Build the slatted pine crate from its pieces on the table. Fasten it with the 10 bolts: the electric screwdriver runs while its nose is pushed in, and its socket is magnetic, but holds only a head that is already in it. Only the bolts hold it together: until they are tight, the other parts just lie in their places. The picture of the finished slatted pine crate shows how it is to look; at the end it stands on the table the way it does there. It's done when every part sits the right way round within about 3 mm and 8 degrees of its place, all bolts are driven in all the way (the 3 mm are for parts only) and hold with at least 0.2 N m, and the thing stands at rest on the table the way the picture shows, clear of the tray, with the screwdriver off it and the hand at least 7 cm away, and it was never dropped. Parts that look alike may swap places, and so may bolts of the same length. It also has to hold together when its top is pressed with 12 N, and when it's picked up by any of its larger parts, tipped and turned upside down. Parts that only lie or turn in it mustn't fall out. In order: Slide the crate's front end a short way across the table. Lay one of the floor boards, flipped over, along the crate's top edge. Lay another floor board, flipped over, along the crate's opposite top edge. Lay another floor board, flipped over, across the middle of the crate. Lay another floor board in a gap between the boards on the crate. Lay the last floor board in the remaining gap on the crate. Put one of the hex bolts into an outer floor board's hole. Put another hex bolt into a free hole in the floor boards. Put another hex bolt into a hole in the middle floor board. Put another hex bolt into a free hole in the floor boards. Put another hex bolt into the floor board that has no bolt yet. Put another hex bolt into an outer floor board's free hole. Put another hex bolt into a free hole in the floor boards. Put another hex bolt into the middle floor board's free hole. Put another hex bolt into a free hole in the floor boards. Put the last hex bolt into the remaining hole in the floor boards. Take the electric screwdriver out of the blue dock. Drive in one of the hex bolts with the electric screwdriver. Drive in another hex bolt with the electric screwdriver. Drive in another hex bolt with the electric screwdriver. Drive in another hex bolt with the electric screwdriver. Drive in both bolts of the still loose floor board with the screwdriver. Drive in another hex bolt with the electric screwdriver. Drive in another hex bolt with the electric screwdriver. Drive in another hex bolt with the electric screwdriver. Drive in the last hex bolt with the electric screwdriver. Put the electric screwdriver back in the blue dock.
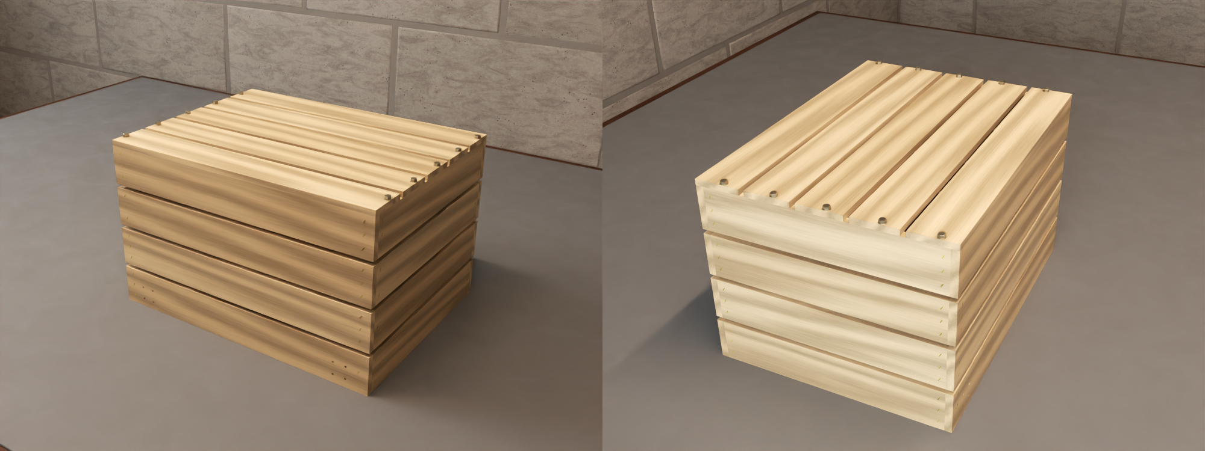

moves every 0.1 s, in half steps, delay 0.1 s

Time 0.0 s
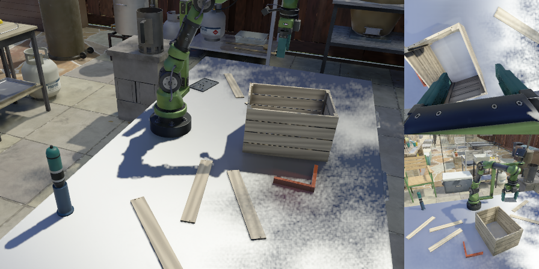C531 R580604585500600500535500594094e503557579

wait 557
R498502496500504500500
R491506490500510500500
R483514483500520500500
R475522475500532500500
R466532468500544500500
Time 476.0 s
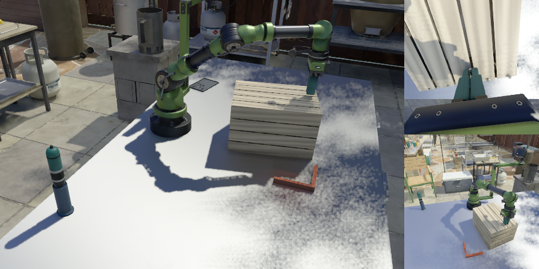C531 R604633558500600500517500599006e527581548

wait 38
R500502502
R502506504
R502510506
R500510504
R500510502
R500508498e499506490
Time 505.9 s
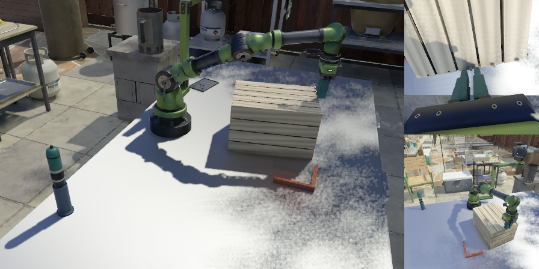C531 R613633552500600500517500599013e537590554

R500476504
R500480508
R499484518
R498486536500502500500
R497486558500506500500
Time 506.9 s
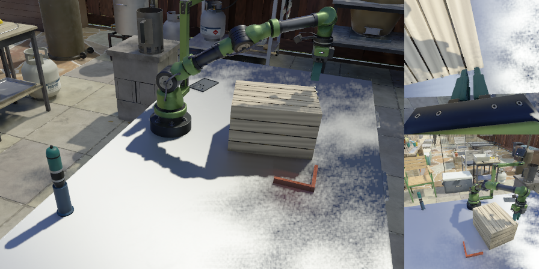C531 R610625579500600500524500597013e535584564

R474516602500508500500
R473518600500508500500
R471520596502508500500e499494516
R467524592502508500500
R463528590500508500500
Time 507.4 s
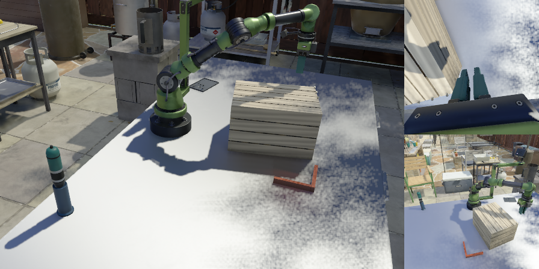C531 R601631608500600500532500595013e534581570

R457530593500508500500
R453532591500508500500
R449534587502510500500e501500516
R446532581502510500500
R442530577500508500500
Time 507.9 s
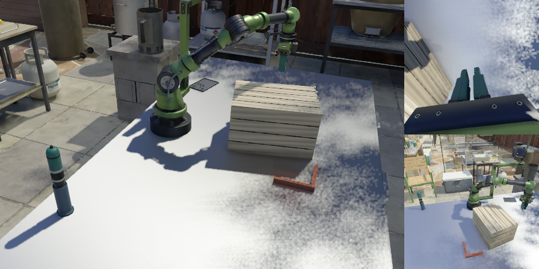C531 R589639629500600500539500592013e533580576

R436528576500508500500
R434532572500510500500e501502520
R432534570500510500500
R426536570502508500500
R422534568502508500503
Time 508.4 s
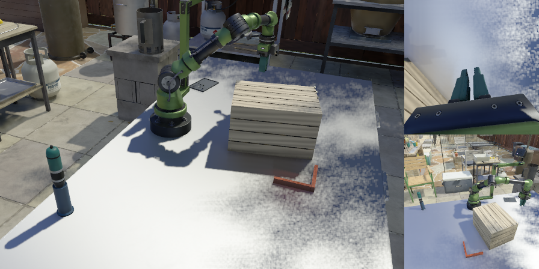C531 R570648649500600499546501589013e533580583

R421532562500510500500e500504530
R419532559500510500500
R417534557502510500500
R413534551500510500503
R412532545500508500496e496506534
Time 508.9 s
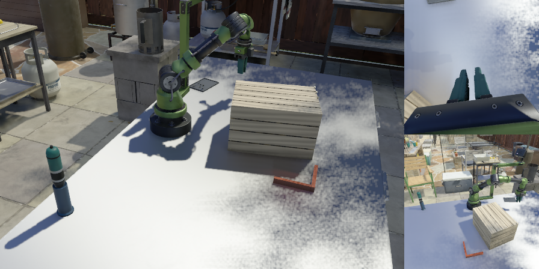C531 R548657665500600499554500584016e532580593

R410530541502508500500
R410532537502510500500
R408532533500510500500e492508540
R405534529500510502500
R407534525500510502500
